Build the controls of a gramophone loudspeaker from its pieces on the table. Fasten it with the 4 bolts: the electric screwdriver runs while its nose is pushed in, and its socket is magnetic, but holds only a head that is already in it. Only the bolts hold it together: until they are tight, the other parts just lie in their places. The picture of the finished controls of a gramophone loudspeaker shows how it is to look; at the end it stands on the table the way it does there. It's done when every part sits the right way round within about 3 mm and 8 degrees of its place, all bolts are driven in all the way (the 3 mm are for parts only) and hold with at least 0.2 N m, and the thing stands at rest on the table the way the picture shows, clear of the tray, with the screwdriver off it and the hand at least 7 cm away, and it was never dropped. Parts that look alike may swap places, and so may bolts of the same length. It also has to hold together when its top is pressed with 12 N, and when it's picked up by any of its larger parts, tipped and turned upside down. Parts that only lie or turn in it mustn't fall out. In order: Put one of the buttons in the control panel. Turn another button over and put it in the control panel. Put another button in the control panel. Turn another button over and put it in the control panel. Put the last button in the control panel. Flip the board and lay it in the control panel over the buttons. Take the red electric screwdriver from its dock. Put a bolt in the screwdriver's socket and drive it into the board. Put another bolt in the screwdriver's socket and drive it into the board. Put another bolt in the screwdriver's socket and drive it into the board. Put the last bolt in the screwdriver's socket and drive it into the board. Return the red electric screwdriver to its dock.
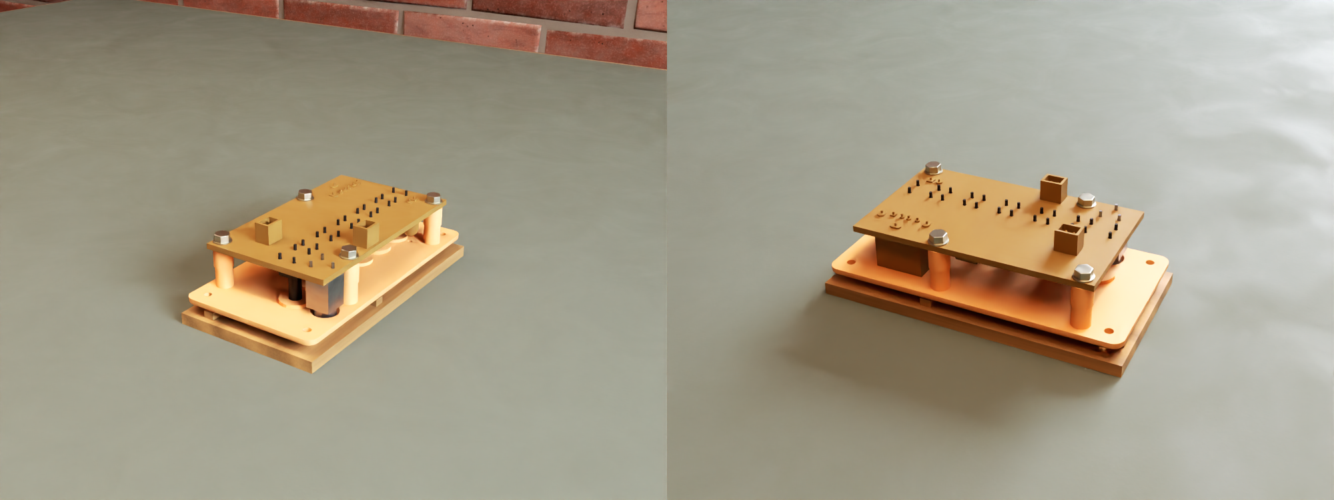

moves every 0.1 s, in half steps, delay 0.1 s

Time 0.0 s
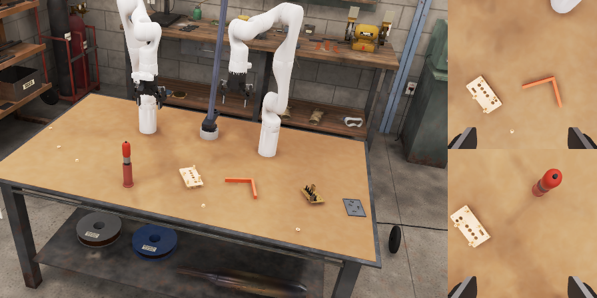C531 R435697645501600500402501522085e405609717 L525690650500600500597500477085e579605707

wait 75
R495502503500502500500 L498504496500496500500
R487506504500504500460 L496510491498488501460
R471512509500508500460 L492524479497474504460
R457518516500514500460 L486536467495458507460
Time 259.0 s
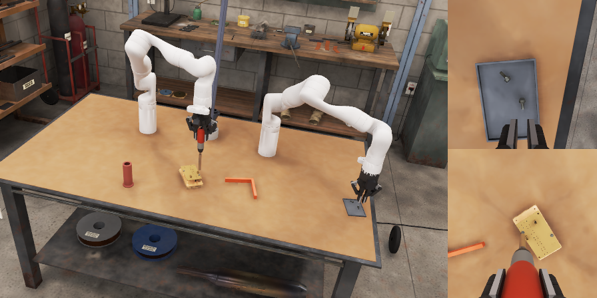C531 R492723632502600501403502522034e422638668 L669767599500600500599500489010e600654621

L500526500502494499500
L499536498500494500500
L500538500500494500500e502524486
L501534502
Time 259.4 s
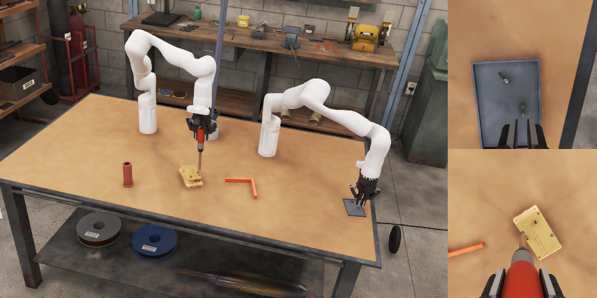C531 R492723632502600501403502522034e422638668 L668773599500600501600500493010e601657619

L502522499
L500514500
L502506499
L499502498
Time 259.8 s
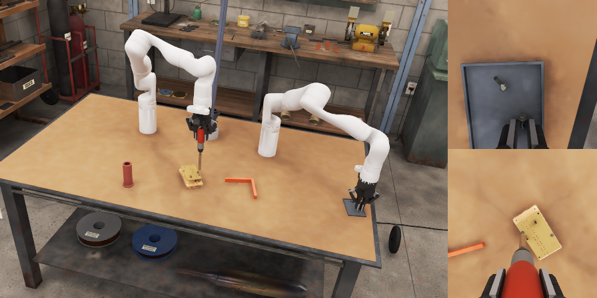C531 R492723632502600501403502522034e422638668 L669777599500600501600500494010e601661617

L500502500500500500495
L500496500500500500495
L500496500500500500495
L500502500499500498492
hold
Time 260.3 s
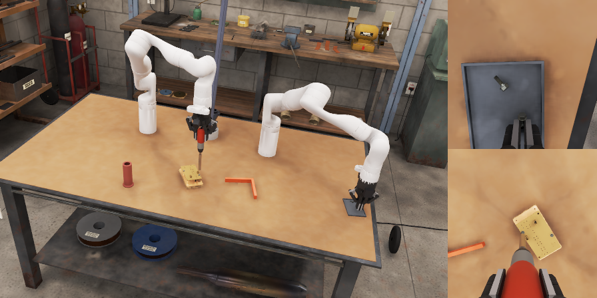C531 R492723632502600501403502522034e422638668 L669777599500600501600500494003e601661617

hold
hold
hold
hold
L500502500
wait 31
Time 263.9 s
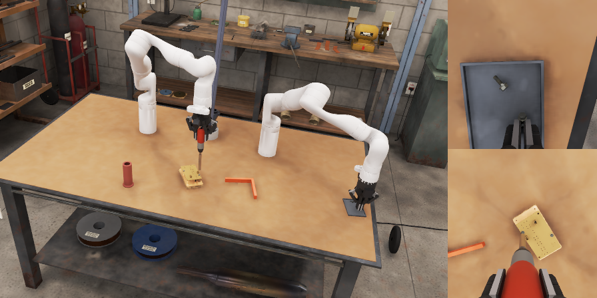C531 R492723632502600501403502522034e422638668 L669777599501600501600499494002e601661617

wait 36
R500492504500496500500 L500496500
R498482510500492500500 L498488501
R493464521498488501500e488486512 L494474501499504503500
R486450531498482501500 L487462502502512504500
R481436543500474500500 L475454508503526507500
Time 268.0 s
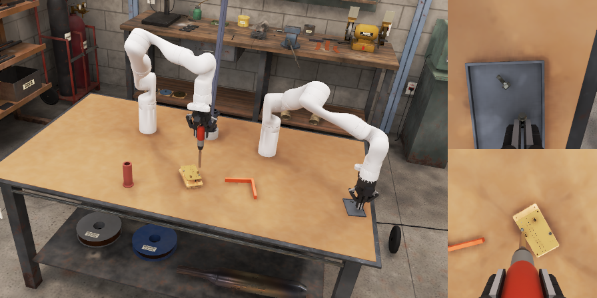C531 R491719635501600500401501517034e421636670 L668775599500600500600500493002e600659618

R478430551503470501500 L458448509504540509500
R480436547501472502500 L444448513504554513500
R485448543501478502500 L431454518506564517500
R487464533501484502500 L424458521505570520500e493452537
